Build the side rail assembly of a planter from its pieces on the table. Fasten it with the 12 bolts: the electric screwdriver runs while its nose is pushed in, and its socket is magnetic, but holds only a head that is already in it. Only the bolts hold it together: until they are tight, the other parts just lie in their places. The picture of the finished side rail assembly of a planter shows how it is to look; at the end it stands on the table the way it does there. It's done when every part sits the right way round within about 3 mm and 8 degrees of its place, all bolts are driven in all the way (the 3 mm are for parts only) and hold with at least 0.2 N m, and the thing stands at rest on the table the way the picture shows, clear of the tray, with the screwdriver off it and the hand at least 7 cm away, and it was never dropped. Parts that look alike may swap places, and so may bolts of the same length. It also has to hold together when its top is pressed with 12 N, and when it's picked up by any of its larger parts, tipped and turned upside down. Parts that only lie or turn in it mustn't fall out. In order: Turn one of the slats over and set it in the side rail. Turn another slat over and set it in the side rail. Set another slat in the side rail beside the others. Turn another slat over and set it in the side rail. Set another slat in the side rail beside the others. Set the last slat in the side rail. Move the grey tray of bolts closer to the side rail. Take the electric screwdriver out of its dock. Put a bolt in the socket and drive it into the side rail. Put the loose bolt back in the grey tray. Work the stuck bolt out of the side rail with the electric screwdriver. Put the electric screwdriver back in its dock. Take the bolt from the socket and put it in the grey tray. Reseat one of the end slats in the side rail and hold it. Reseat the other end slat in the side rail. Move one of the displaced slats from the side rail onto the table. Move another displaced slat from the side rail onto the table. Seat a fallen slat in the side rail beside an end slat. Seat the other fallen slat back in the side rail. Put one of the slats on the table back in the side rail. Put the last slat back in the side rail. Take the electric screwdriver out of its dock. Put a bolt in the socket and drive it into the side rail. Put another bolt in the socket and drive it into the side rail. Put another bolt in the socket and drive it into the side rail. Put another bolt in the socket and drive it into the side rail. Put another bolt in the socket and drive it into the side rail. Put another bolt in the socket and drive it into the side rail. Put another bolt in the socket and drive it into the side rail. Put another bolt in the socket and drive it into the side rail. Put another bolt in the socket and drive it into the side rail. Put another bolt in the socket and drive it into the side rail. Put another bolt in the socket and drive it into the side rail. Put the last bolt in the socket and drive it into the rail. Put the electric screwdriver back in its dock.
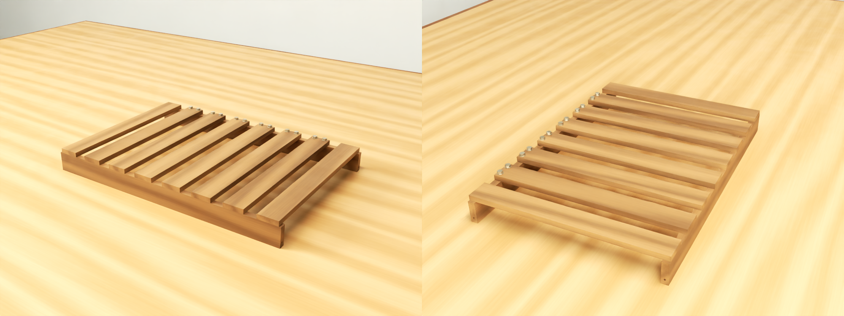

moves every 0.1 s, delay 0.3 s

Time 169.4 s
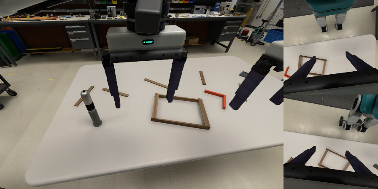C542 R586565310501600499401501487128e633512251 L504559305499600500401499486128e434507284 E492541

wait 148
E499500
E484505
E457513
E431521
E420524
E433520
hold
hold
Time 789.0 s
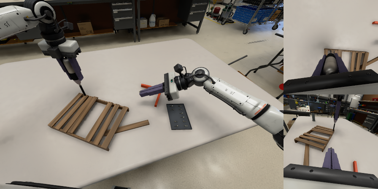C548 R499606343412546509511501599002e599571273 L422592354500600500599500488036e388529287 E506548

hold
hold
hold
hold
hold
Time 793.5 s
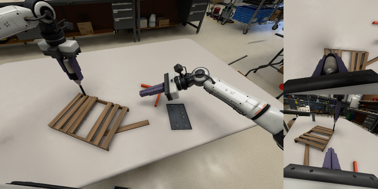C548 R499606343412546509511501599002e599571273 L422592354500600500599500488036e388529287 E506548

hold
hold
hold
hold
hold
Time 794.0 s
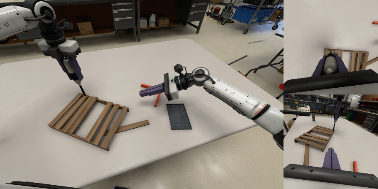C549 R501608342412546509510501599002e601573274 L423593353500600500599500489036e390531286 E506548

hold
hold
hold
hold
hold
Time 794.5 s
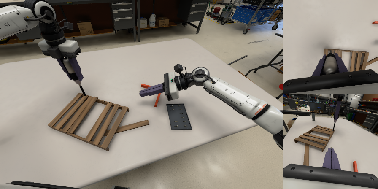C548 R499606343412546509511501599002e599571273 L422592354500600500599500488036e388529287 E506548

hold
hold
hold
hold
hold
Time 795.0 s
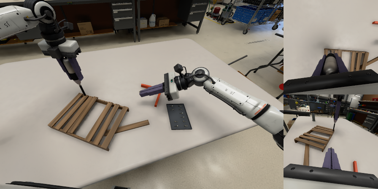C549 R501608342412546509510501599002e601573274 L423593353500600500599500489036e390531286 E506548

hold
hold
hold
hold
hold
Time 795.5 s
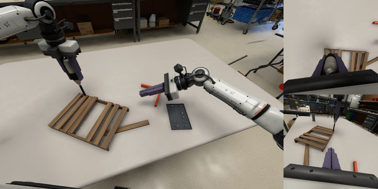C549 R501608342412546509510501599002e601573274 L423593353500600501599500489036e390531286 E506548

hold
hold
hold
hold
hold
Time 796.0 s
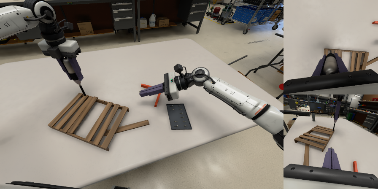C549 R501608342412546509510501599002e601573274 L423593353500600500599500489036e390531286 E506548

hold
hold
hold
hold
hold
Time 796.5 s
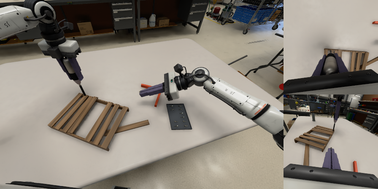C549 R501608342412546509510501599002e601573274 L423593353500600500599500489036e390531286 E506548

hold
hold
R499500500
R494501499
R487502500500501499500
